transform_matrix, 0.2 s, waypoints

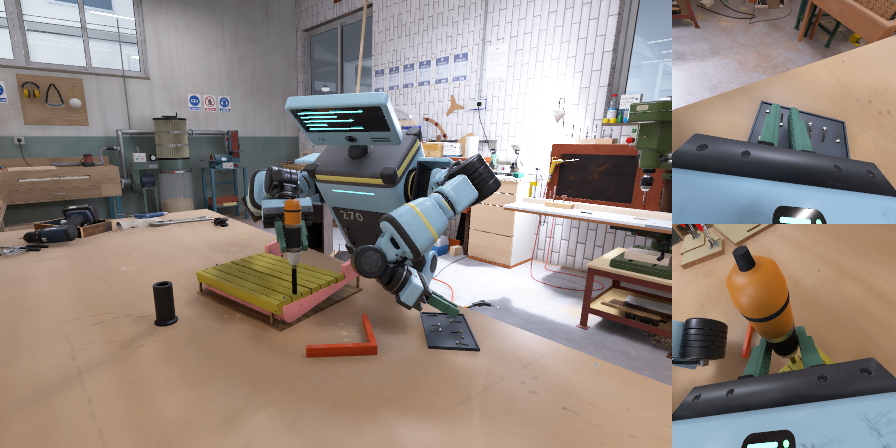R 671 180 934, 51 66 -56, 79 -61 1, 35. L 482 460 795, -48 72 -50, 84 55 0, 13. Base. Camera 1240 719 1153, -78 -59 -22, -60 80 0
right matrix: 0.335 0.794 0.507 0.671 0.445 -0.608 0.658 0.180 0.831 0.005 -0.557 0.934; gripper: 0.035
left matrix: -0.274 0.836 -0.476 0.482 0.419 0.549 0.723 0.460 0.866 -0.001 -0.501 0.795; gripper: 0.013
base: 0.000 0.000 0.000

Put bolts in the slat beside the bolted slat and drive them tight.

right matrix: 0.340 0.794 0.503 0.672 0.446 -0.608 0.657 0.181 0.828 0.001 -0.561 0.930; gripper: 0.000
left matrix: -0.274 0.836 -0.476 0.483 0.419 0.549 0.723 0.460 0.866 -0.001 -0.501 0.794
